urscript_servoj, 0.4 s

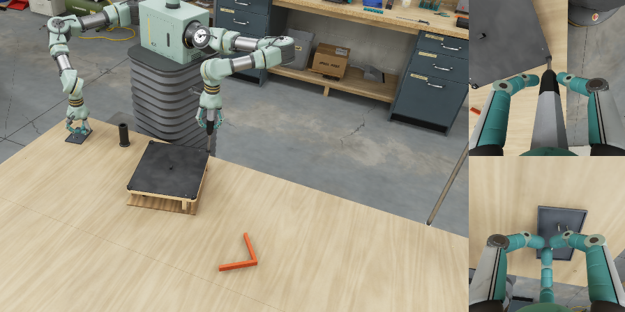R joints 88 21 -120 91 -112 70 -40, 499 -108 31, 0 0 -100, 4 -100 0, 10, tips 0 -13 133, 11 6 133, -11 6 132. L joints 35 104 -40 136 -113 93 -131, 265 434 222, 2 -2 -100, -77 -64 0, 34, tips 0 26 146, 17 -12 146, -26 -11 146. Torso joints 378. Base. Camera 1358 1321 1162, -65 -45 -61, -61 79 8
servoj([1.5299, 0.3685, -2.0940, 1.5796, -1.9552, 1.2148, -0.7049]) # right
rq_move(238) # right
set_thumb([0.000, -0.013, 0.133]) # right
set_index([0.011, 0.006, 0.133]) # right
set_middle([-0.011, 0.006, 0.132]) # right
servoj([0.6135, 1.8087, -0.7023, 2.3681, -1.9708, 1.6156, -2.2894]) # left
rq_move(195) # left
set_thumb([0.000, 0.026, 0.146]) # left
set_index([0.017, -0.012, 0.146]) # left
set_middle([-0.026, -0.011, 0.146]) # left
set_torso([0.378])
set_base([0.000, 0.000, 0.0000])

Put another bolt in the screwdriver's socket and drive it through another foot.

servoj([1.5291, 0.3672, -2.0940, 1.5773, -1.9546, 1.2150, -0.7056]) # right
set_index([0.011, 0.006, 0.132]) # right
set_middle([-0.011, 0.006, 0.133]) # right
servoj([0.6043, 1.8002, -0.7288, 2.3695, -1.9884, 1.5883, -2.2716]) # left
rq_move(178) # left
set_thumb([0.000, 0.030, 0.147]) # left
set_index([0.026, -0.015, 0.146]) # left
set_middle([-0.026, -0.014, 0.147]) # left
set_base([0.000, 0.000, 0.0001])
